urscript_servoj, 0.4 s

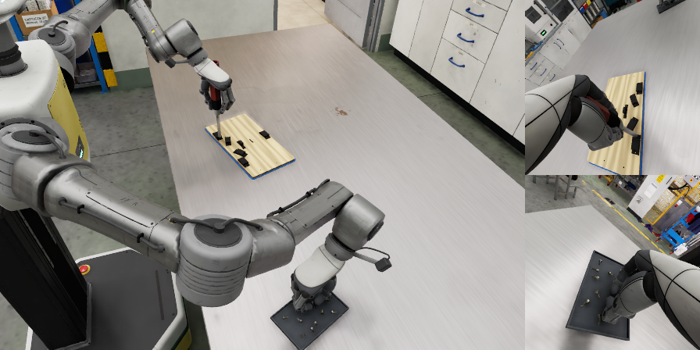R joints 69 65 -82 85 104 -106 -156, 565 -464 6, 1 -3 -100, -98 -17 0, 0, tips 18 39 122, 19 62 123, 7 47 80, -11 44 71. L joints 74 81 -81 143 58 -51 51, 504 186 134, -3 3 -100, -77 64 4, 19, tips 16 -32 134, 20 -68 136, 5 -67 133, -11 -46 60. Torso joints 607. Base. Camera 327 -848 794, 22 70 -67, 95 -30 0
servoj([1.2045, 1.1302, -1.4337, 1.4778, 1.8117, -1.8433, -2.7237]) # right
rq_move(255) # right
set_thumb([0.018, 0.039, 0.122]) # right
set_index([0.019, 0.062, 0.123]) # right
set_middle([0.007, 0.047, 0.080]) # right
set_ring([-0.011, 0.044, 0.071]) # right
servoj([1.2938, 1.4155, -1.4150, 2.5030, 1.0074, -0.8835, 0.8971]) # left
rq_move(207) # left
set_thumb([0.016, -0.032, 0.134]) # left
set_index([0.020, -0.068, 0.136]) # left
set_middle([0.005, -0.067, 0.133]) # left
set_ring([-0.011, -0.046, 0.060]) # left
set_torso([0.607])
set_base([0.000, 0.000, 0.0000])

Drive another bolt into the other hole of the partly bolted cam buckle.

servoj([1.2024, 1.1294, -1.4341, 1.4775, 1.8115, -1.8406, -2.7247]) # right
rq_move(251) # right
set_index([0.018, 0.065, 0.125]) # right
servoj([1.2986, 1.4109, -1.4134, 2.4990, 1.0132, -0.8862, 0.8965]) # left
rq_move(244) # left
set_thumb([0.012, -0.075, 0.113]) # left
set_index([0.022, -0.041, 0.124]) # left
set_middle([0.005, -0.050, 0.125]) # left
set_ring([-0.011, -0.046, 0.061]) # left
